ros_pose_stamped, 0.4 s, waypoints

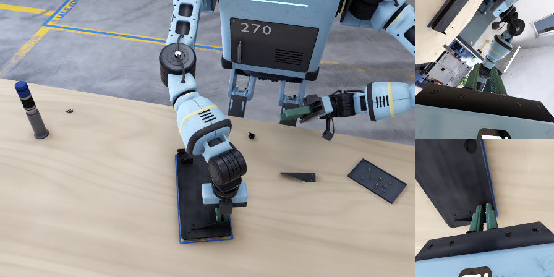R 603 -45 37, 2 -2 -100, -30 95 -2, 8. L 311 81 176, 56 -82 13, 39 40 83, 26. Base. Camera 1185 43 959, -67 -15 -72, -23 97 1
right_pose: {position: {x: 0.6035, y: -0.0455, z: 0.0369}, orientation: {x: -0.152, y: 0.988, z: -0.011, w: 0.009}}
right_gripper: {position: 0.0081}
left_pose: {position: {x: 0.3106, y: 0.0812, z: 0.1760}, orientation: {x: 0.548, y: 0.368, z: 0.006, w: 0.751}}
left_gripper: {position: 0.0255}
base: {forward: 0.0000, left: 0.0000, turn_left: 0.000}

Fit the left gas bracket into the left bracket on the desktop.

right_pose: {position: {x: 0.6034, y: -0.0455, z: 0.0345}, orientation: {x: -0.152, y: 0.988, z: -0.009, w: 0.007}}
right_gripper: {position: 0.0057}
left_pose: {position: {x: 0.3106, y: 0.0812, z: 0.1759}, orientation: {x: 0.548, y: 0.368, z: 0.006, w: 0.751}}
base: {forward: 0.0000, left: -0.0002, turn_left: 0.000}
